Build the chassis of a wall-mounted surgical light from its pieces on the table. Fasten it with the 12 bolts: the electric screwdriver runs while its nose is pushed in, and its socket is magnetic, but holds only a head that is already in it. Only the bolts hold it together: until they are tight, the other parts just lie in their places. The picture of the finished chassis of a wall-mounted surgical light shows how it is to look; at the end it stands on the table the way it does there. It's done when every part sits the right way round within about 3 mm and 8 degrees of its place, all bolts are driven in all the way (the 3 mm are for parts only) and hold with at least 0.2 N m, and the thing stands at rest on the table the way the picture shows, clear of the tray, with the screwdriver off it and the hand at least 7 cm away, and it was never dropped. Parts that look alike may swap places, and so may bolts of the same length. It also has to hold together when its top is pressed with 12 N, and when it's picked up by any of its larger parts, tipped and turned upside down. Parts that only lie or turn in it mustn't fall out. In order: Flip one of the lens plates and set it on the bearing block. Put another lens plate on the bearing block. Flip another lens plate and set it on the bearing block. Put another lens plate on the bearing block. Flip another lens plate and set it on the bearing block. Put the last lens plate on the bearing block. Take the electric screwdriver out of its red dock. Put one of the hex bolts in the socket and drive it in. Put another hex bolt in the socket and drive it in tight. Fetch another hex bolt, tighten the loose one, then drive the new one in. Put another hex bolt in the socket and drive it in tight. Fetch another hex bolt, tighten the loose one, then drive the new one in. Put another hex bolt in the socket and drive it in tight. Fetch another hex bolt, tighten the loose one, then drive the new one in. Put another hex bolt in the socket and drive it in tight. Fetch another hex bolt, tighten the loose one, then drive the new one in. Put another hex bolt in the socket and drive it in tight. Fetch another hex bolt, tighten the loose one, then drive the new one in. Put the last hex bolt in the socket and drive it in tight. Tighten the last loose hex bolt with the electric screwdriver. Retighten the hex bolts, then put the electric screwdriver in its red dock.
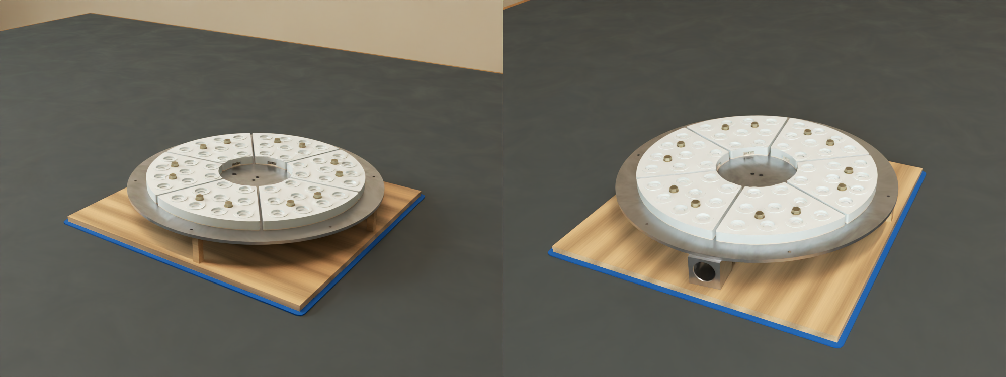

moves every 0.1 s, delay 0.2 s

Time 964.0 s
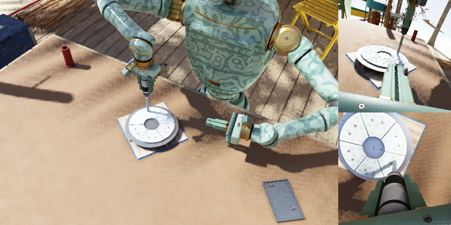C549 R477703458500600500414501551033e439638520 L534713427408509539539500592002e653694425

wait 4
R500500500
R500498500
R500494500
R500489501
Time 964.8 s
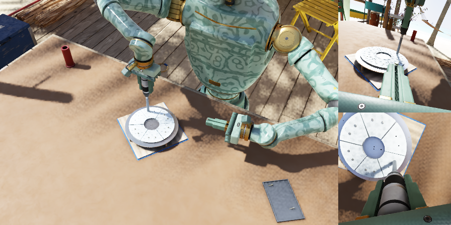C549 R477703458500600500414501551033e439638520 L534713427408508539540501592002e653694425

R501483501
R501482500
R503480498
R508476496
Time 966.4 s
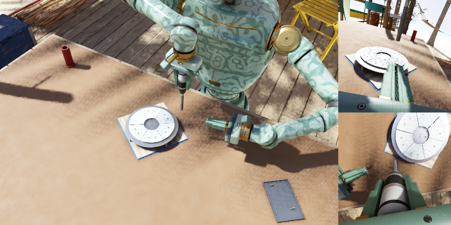C549 R513677435500600501414500551033e471621494 L534713427408508539540501592002e653694425

R518500489e514509487 L483500507
R512500493 L486500506
R506500496 L491500504
Re500504497
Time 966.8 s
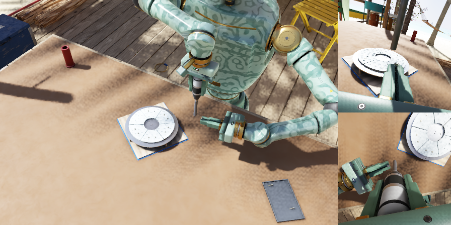C549 R524677428500600500414500551033e480623487 L528714429408508539540501592002e648697423

R501499500
hold
hold
hold
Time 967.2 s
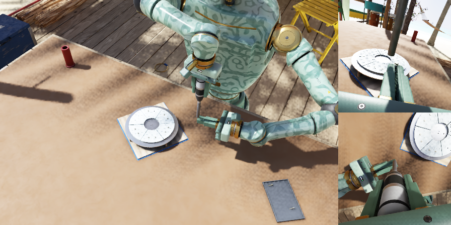C549 R526678427501600500414501551033e481625485 L526714430408508539540501592002e647697422

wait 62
R501499502
R501500504
R502501506
R503502508
R502503507
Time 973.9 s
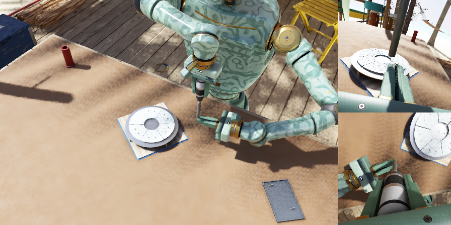C549 R526678428501600500414501551033e481625486 L526714430408508539540501592002e647697422

R501504505
R501506502 L500499501
R501506501
R500505501
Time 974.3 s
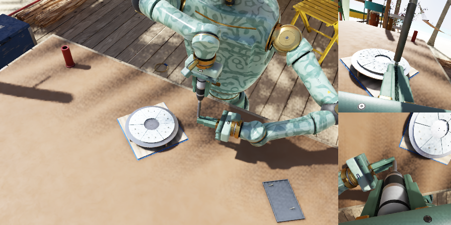C549 R527680430501600500414501551033e480624486 L526714430408508539540501592002e647697422

R500505501
R500504501
R500503501
hold
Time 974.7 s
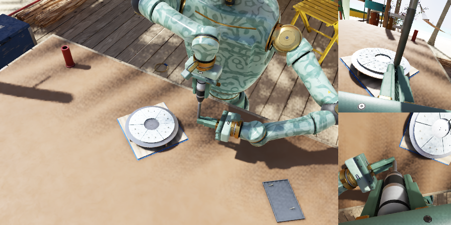C549 R527682430501600500414501551033e479625486 L526715430408509539539501592003e647697422

hold
hold
hold
R500500501
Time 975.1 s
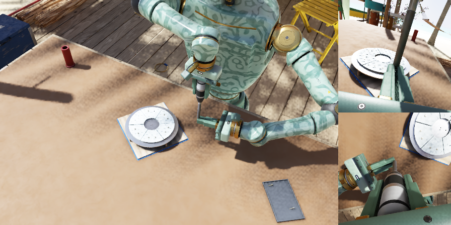C549 R527682430501600500414501551033e479626486 L526714430409509539540501592002e647697422

R500498501
R500498501 L500498501500500501500
R501499501
hold
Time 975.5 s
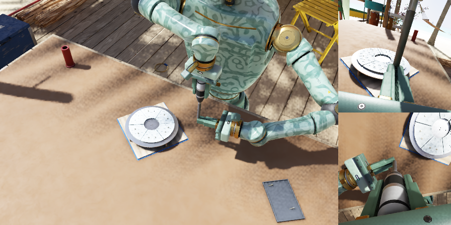C549 R527682430501600500414501551033e479625486 L526714430408509539540501592002e647697422

hold
hold
hold
hold
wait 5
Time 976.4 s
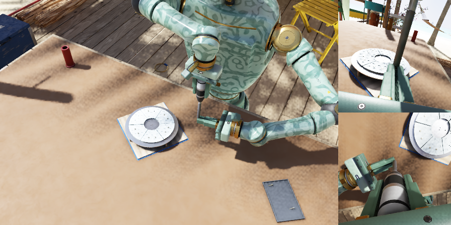C549 R527681430500600500414500551033e479625486 L526714430408509539540501592002e647697422

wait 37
L500499500500500500514
L500499500500500500507
L500500501500500500497
L500500501500500500497
hold
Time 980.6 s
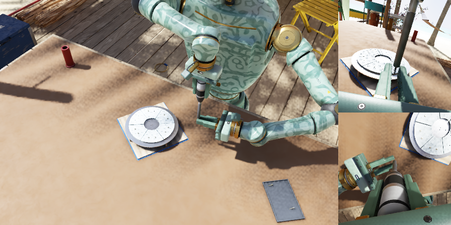C549 R527682430500600500414501551033e479625486 L526714430408509539540501592010e647697422

L503499499
R500499501 L506499498
L512498496
L517498493501499499500
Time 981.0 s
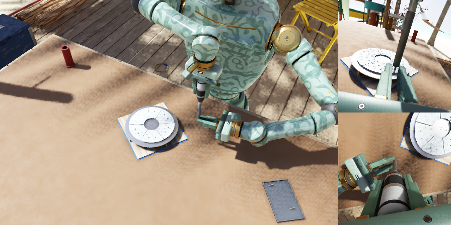C549 R527682430501600499414501551033e479625486 L527714430409509539540501592010e647697422

R495499503501500502490 L520499490504498496500
R492500506501500502490 L519501489507498494500
R483503512501500501490 L515502489510497491500
R474505517500500501490 L512503489512497489500
